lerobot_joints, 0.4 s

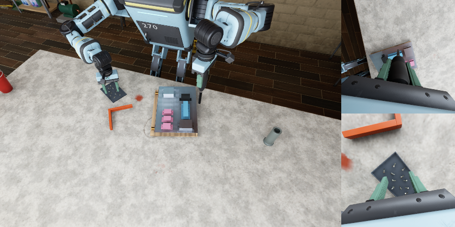R joints 99 37 -84 107 69 -87 34, 491 -153 39, 8 0 -100, 58 -81 5, 57. L joints 148 57 -105 92 -74 99 -68, 518 365 295, 0 0 -100, 97 -22 0, 37. Torso joints 383. Base. Camera 1093 458 857, -55 -23 -81, -34 94 -3
{"right_j1.pos": 99.5, "right_j2.pos": 37.2, "right_j3.pos": -84.4, "right_j4.pos": 106.8, "right_j5.pos": 69.1, "right_j6.pos": -87.0, "right_j7.pos": 33.5, "right_grip.pos": 52, "left_j1.pos": 147.7, "left_j2.pos": 56.6, "left_j3.pos": -104.8, "left_j4.pos": 92.3, "left_j5.pos": -74.1, "left_j6.pos": 99.0, "left_j7.pos": -68.2, "left_grip.pos": 34, "t1.pos": 383.0, "forward.pos": 0.0, "left.pos": 0.0, "turn_left.pos": 0.0}

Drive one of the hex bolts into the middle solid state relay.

{"right_j1.pos": 97.1, "right_j2.pos": 33.7, "right_j3.pos": -81.3, "right_j4.pos": 104.7, "right_j5.pos": 60.7, "right_j6.pos": -88.4, "right_j7.pos": 69.0, "right_grip.pos": 10, "left_j1.pos": 147.9, "left_j2.pos": 56.6, "left_j3.pos": -104.8, "left_j4.pos": 92.3, "left_j5.pos": -74.0, "left_j6.pos": 99.2, "left_j7.pos": -68.1, "left_grip.pos": 25, "t1.pos": 382.5, "forward.pos": 0.0, "left.pos": -0.1, "turn_left.pos": 0.0}
